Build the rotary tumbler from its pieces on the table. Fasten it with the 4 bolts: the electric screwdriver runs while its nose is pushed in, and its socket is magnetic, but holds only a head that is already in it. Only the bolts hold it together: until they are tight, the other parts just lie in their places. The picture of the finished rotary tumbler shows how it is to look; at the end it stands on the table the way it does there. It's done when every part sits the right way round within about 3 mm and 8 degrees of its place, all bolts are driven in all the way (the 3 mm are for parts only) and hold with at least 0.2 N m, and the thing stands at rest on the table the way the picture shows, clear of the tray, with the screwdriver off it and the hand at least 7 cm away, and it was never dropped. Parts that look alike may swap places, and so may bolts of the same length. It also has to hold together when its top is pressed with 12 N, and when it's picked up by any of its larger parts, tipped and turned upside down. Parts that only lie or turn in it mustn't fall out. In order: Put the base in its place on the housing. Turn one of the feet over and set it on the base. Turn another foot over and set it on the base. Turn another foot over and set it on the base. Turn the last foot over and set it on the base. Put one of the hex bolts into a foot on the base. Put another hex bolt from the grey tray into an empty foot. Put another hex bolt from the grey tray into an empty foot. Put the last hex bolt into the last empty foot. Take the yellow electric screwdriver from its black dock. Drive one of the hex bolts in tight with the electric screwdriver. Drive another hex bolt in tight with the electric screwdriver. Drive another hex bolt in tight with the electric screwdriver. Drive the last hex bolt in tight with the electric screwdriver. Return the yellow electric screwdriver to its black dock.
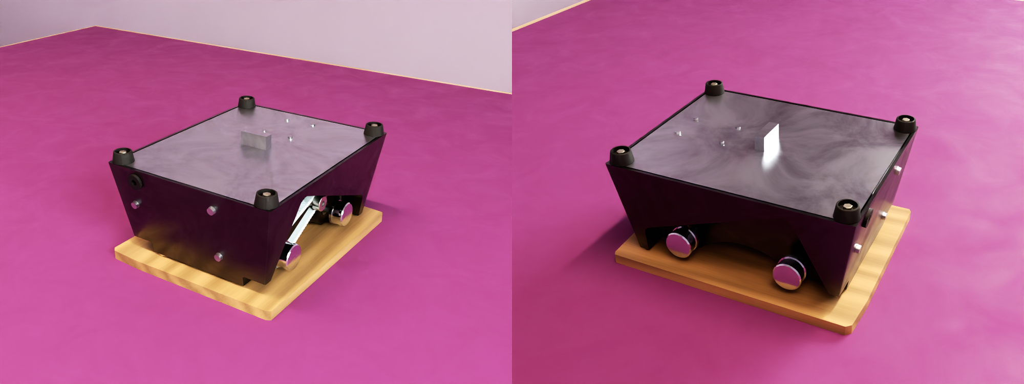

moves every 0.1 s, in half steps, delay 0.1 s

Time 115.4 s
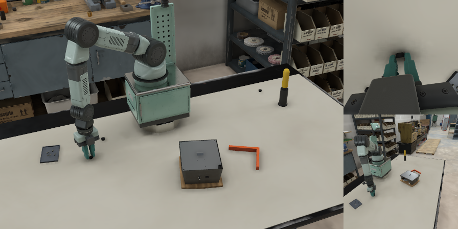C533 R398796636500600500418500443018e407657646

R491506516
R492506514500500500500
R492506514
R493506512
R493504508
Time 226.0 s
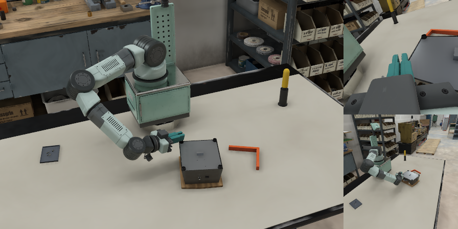C533 R500768629580517557556512418006e401708635

R500502500
hold
R500502500
R498502499
hold
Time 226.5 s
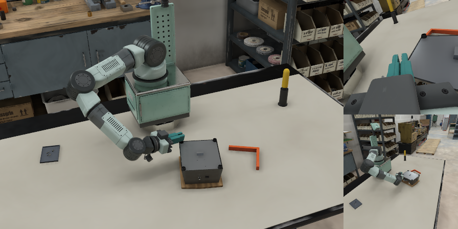C533 R500768629580517557556512418006e401708635

R501502498
hold
R502500501
R501500503
R501502503
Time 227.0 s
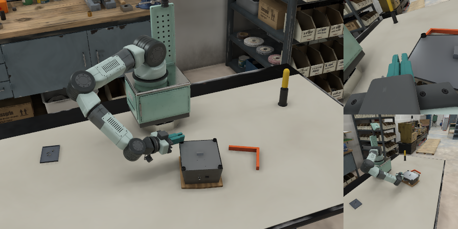C533 R500768629580517557556512418006e401708635

hold
R498502499
R498502499
R498504499
hold
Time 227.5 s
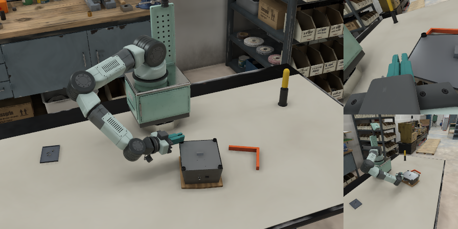C533 R500769629580517557556512418006e401709635

R501502498
R501502498
hold
R502502501
R501502503500500500500
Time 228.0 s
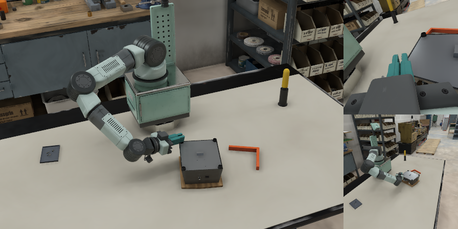C533 R500769629580517557556512418006e402709635

R499502502
R497502501
hold
R497502498
hold
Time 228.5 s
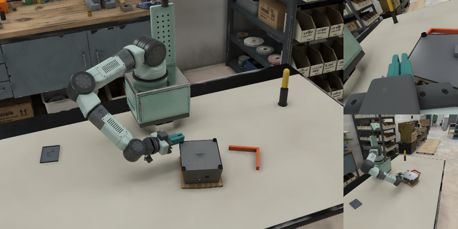C533 R500769629580517557556512418006e401709635

R499502497
hold
hold
R500502500
hold
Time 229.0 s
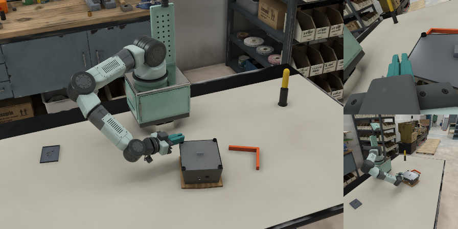C533 R500769629580517557556512418006e402709635

R499502502
hold
R497502501
R498502499
hold
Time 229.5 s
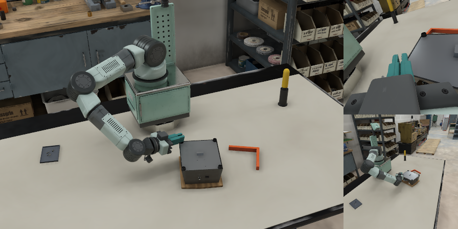C533 R500769629580517557556512418006e401709635

R499502497
hold
hold
R500502500
hold
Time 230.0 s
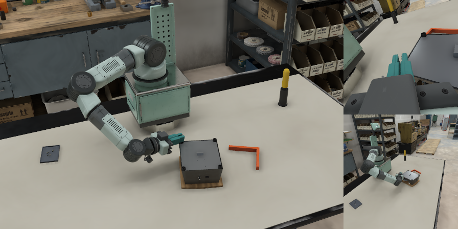C533 R500769629580517557556512418006e402709635

hold
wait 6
R498502499
hold
R496502500
hold
